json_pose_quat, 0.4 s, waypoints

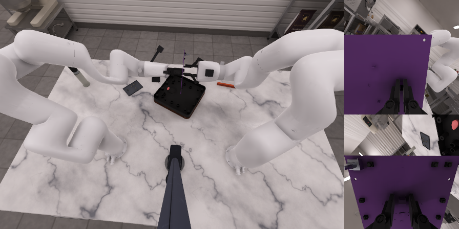R 429 -34 236, 1 100 0, -64 1 -77, 28. L 381 20 274, -2 -100 1, -77 2 64, 6. Camera -98 5 787, 44 4 -90, 8 -100 0
{"right": {"position": [0.429, -0.034, 0.236], "rotation": [0.666, -0.663, 0.243, 0.238], "gripper": 0.028}, "left": {"position": [0.381, 0.020, 0.274], "rotation": [0.645, 0.636, -0.304, 0.295], "gripper": 0.006}}

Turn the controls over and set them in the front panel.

{"right": {"position": [0.429, -0.122, 0.235], "rotation": [0.663, -0.666, 0.244, 0.237]}, "left": {"position": [0.383, 0.019, 0.273], "rotation": [0.639, 0.642, -0.306, 0.292], "gripper": 0.001}}
